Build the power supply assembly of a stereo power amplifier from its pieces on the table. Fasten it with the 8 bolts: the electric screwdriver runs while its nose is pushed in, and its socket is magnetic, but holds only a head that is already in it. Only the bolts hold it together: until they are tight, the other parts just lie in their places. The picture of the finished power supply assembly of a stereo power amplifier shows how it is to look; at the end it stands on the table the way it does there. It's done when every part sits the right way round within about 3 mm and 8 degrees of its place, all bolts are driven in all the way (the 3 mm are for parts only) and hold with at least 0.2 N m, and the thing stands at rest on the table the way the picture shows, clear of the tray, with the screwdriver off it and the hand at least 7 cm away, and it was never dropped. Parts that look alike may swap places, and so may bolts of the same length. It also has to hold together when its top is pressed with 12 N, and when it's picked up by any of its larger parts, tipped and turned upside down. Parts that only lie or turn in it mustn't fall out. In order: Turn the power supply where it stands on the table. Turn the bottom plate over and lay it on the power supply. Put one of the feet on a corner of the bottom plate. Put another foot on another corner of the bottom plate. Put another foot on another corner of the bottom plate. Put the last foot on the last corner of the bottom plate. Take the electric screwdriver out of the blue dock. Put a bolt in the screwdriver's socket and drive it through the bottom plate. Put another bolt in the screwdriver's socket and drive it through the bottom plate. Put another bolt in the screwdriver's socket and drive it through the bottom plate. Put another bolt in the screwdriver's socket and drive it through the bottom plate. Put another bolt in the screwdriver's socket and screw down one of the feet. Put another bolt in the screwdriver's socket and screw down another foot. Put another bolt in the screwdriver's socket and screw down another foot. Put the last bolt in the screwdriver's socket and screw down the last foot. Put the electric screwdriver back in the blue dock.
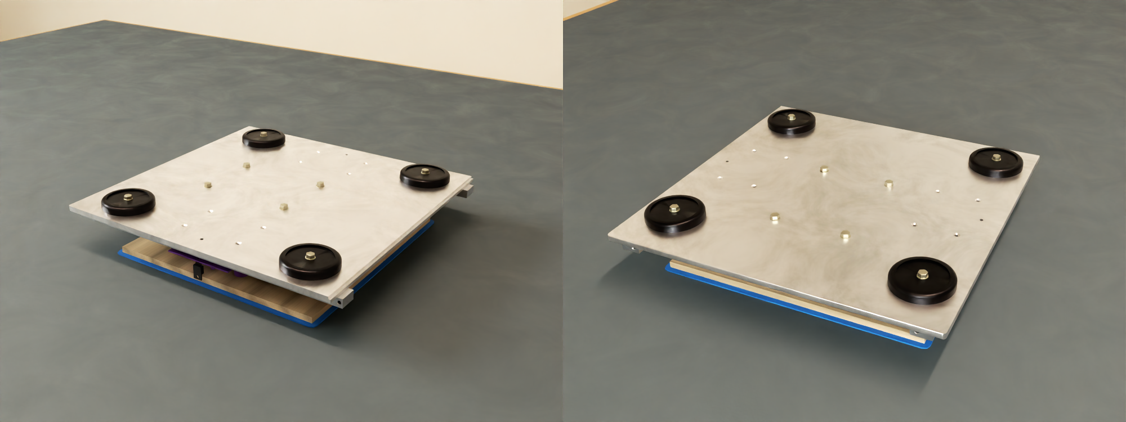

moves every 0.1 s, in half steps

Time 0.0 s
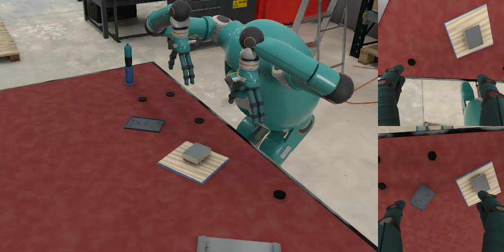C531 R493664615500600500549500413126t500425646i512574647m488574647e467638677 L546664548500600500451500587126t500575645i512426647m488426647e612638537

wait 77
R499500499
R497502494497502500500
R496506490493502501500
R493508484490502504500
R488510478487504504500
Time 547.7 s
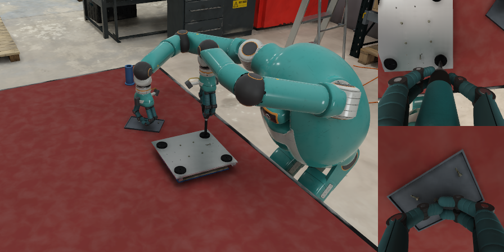C531 R457725625500600500579500439000t500495629i512504630m488504630e495659689 L518691593501600499468501595022t500520645i512482646m488480646e545635524

hold
L500508500
hold
hold
hold
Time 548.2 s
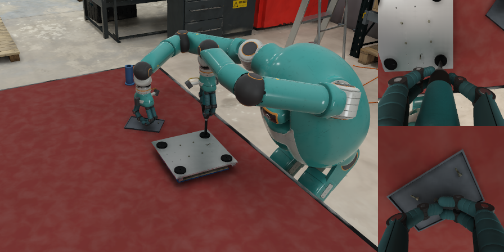C531 R457725625500600500579500439000t500495629i512504630m488504630e495660689 L518691593501600499468501595022t500520645i512482646m488480646e545635524

hold
hold
Le496522498
hold
hold
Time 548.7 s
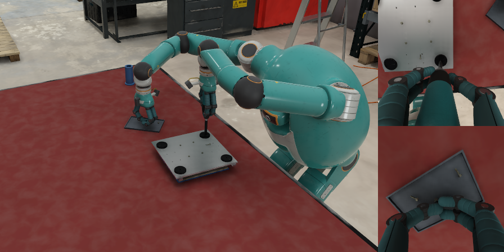C531 R457725625500600500579500439000t500495629i512504630m488504630e495661690 L518690593501600499468501595022t500520645i512482646m488480646e545637524

hold
L501508501m500527488
hold
hold
L500508500
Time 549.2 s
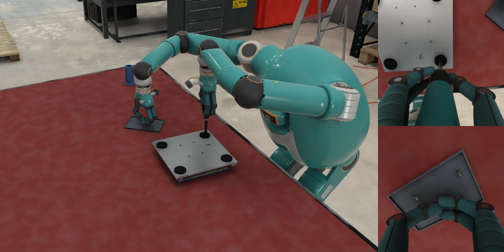C531 R457725625500600500579500439000t500495629i512504630m488504630e495660690 L518690594501600499468501595022t500520645i512482646m488480646e545637524

hold
hold
hold
hold
hold
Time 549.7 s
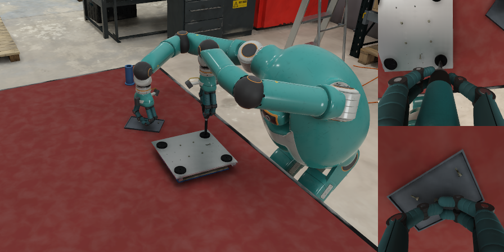C531 R457725625500600500579500439000t500495629i512504630m488504630e495660690 L518690594501600499468501595022t500520645i512482646m488480646e545637524

hold
hold
hold
hold
hold
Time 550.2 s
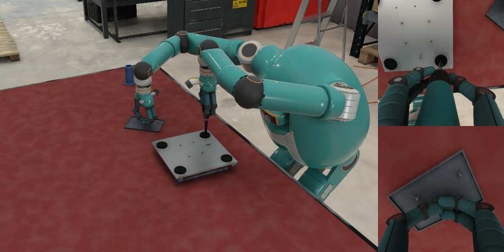C531 R457725625500600500579500439000t500495629i512504630m488504630e495660690 L518690594501600499468501595022t500520645i512482646m488480646e545637524

hold
hold
hold
hold
hold
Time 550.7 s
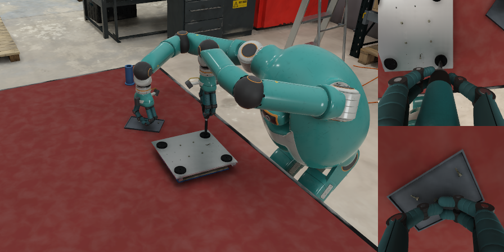C531 R457725625500600500579500439000t500495629i512504630m488504630e495660690 L518690594501600499468501595022t500520645i512482646m488480646e545637524

hold
hold
hold
hold
Li500523490
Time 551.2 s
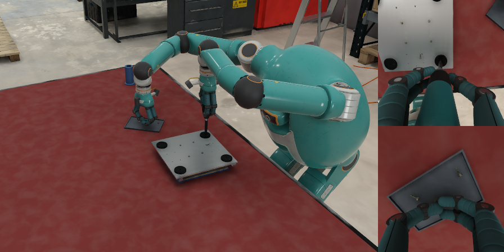C531 R457725625500600500579500439000t500495629i512504630m488504630e495660690 L518690593501600499468501595022t500520645i512482646m488480646e545637524

hold
hold
hold
hold
hold
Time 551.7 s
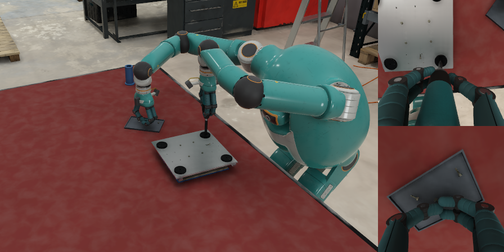C531 R457725625500600500579500439000t500495629i512504630m488504630e495660690 L518690593501600499468501595022t500520645i512482646m488480646e545637524

hold
hold
hold
hold
hold
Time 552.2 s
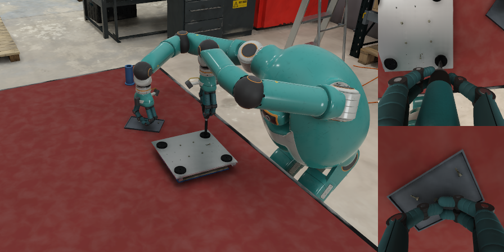C531 R457725625500600500579500439000t500495629i512504630m488504630e495660690 L518690593501600499468501595022t500520645i512482646m488480646e545637524

hold
hold
hold
hold
hold
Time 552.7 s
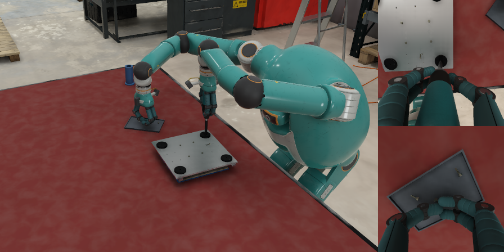C531 R457725625500600500579500439000t500495629i512504630m488504630e495660690 L518690593501600499468501595022t500520645i512482646m488480646e545637524

hold
hold
R501496499499496499500 L500504500
R504486496496488498500 L500498500
R513472488487472498500 L500488500
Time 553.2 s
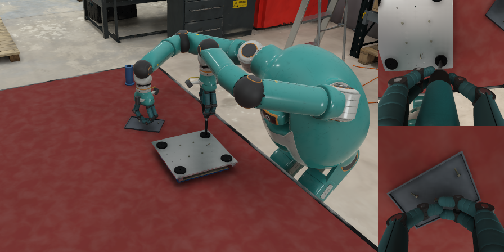C531 R458723624501600497583498445000t500495629i512504630m488504630e495660690 L518689593501600499468501595022t500520645i512482646m488480646e545637524

R526456475476450495500 L499476499
R538446467465430495500 L497460497500504500500
R545448461456418500500 L500452492501510501500
R548452458450414505500 L499450487501512501500
R550456456447414511500 L495450486500514500500
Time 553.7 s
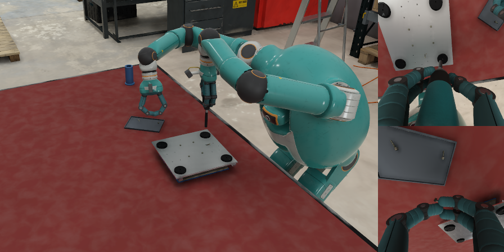C531 R470709613514593465598491515000t500495629i512504630m488504630e500655697 L518679591500600500475500597022t500520645i512482646m488480646e547632524

R548458458446416518500 L493448484499516499500
R547462456441418525500 L496448481500516500500e513470493
R544466456438424530500m500499499 L499448479500518500500e519460491
R545470455438430536500t500502499m500498499 L498448477500520500500e519460491
R544474456433434543500t500503498i500498499 L497450476500522500500e517466492
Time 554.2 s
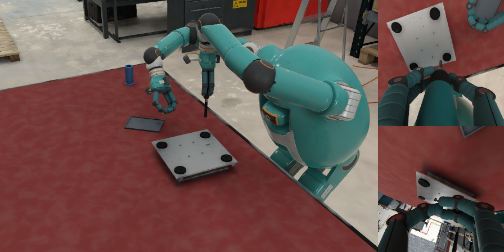C531 R483698600528569433559543568000t500495628i512504630m488504630e505656703 L517664586501600500493500600022t500520645i512482646m488480646e550623522

R544478456432440547500i500497499m500497499 L495452474500524500500e520466492
R547482456430446551500t500504498 L494456470500528500500e520470492
R548484455429452556500i500496498m500497498 L493456469500532500500
R551488455426460558500t500505497m500496498 L488466470499530499500e509488492
R548490455424468562500i500496498 L485478473500528500500e510484493
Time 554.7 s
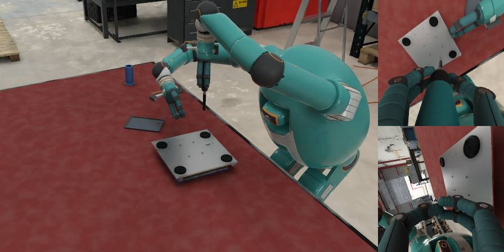C531 R496693587537532413494595532000t500495628i512504630m488503629e508676705 L515654578501600500520500598022t500520645i512482646m488480646e555617519

R545494458426474564500t500505497 L484492480500522500500
R545498458429482561500i500495498 L481502491500512500500e500498506
R538500465440490550500 L477506502
R528500474456494535500i500496498 L477508505
R516500485475496520500 L481508506499500501500
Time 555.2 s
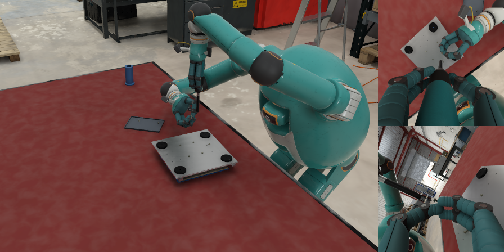C531 R506691578540502408452585481000t500495629i512503630m488503629e518709695 L509655576501600500528500596022t500520645i512482646m488480646e554617521

R506500495491500508500m500497499 L486506505
L491502503
R500500500500500500500i500497498 L497500503
Rt500504497
L500498500
hold
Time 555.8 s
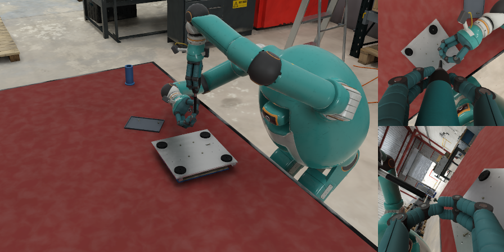C531 R507691577540499408449583477000t500495629i512503630m488503630e519711694 L507656577500600499528501596022t500520645i512482646m488480646e553617522

hold
hold
hold
hold
hold
hold
hold
hold
hold
hold
hold
hold
hold
hold
hold
hold
hold
hold
hold
hold
hold
hold
hold
hold
hold
hold
Lm500528487
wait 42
L499502501
L491510503
L488516505
L491516505
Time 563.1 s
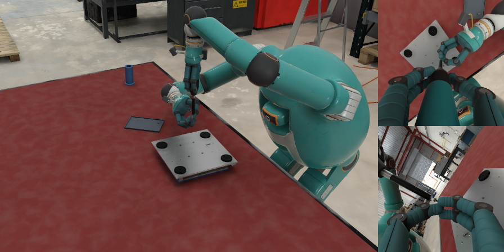C531 R507691577540500408449583477000t500495629i512503630m488503630e519711694 L506658578500600499528501596022t500520645i512482646m488480646e553618523

L497510503
L500506500
L500502500500490500500
L497500497501464499500
L499500499500438500500
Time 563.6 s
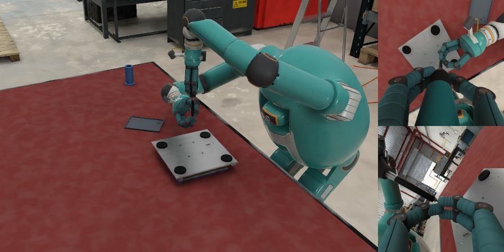C531 R507691577540500408449583477000t500496629i512503630m488503630e519711694 L505660578501600500510500600022t500520645i512482646m488480646e552619523

L499500499500412500500
L499500499500396500500
L499500499500392500500e511478503
L499500499500390500500
Rt500504498 L501498499500390500500
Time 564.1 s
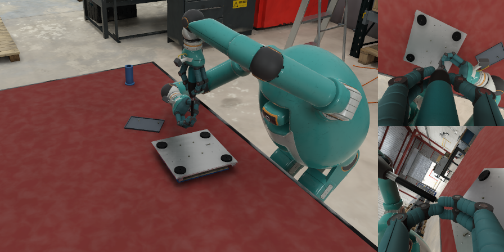C531 R507691577540499408449583477000t500496629i512503630m488503630e519711694 L504661577501600501422500563022t500520645i512482646m488480646e555614524

L501498499500390500500
L501498499500390500500e514474503
L501498499500392500500
Rt500503498 L500500497501390499500
L500500497501392499500
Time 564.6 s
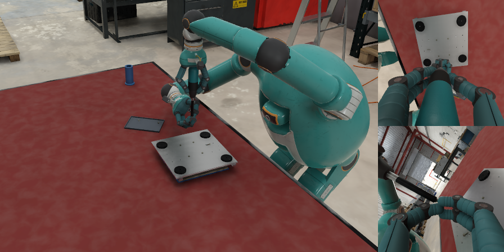C531 R507691577540499408449583477000t500496629i512503630m488503630e519711694 L505661577501600501407501464022t500520645i512482646m488480646e558608525

L503498500500396500500
L503498500500404500500e508490503
L501500501500424500500
L501500501500448500500e499502496
L503496500501476501500
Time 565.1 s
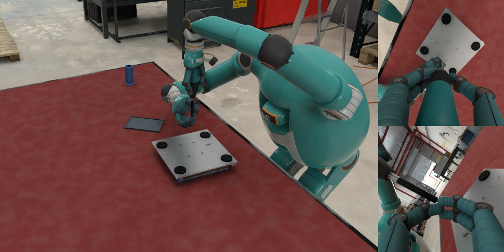C531 R507691578540499408449583477000t500496629i512503630m488503630e519711694 L505661577500600501452501412022t500520645i512482646m488480646e560606525

L501496499501494501500e496508493
L500496500
L499494501
hold
R503500500
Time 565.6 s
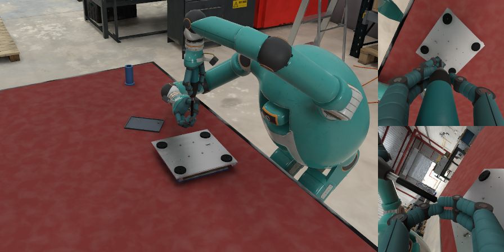C531 R507691577540499408449583477000t500496629i512503630m488503630e519711694 L505661577500600502452501412022t500520645i512482646m488480646e559607524

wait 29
Li500522491
hold
hold
hold
hold
hold
hold
hold
hold
hold
hold
hold
hold
hold
hold
hold
hold
hold
hold
hold
hold
hold
hold
hold
hold
Lt500467483
hold
Lm500528486
hold
hold
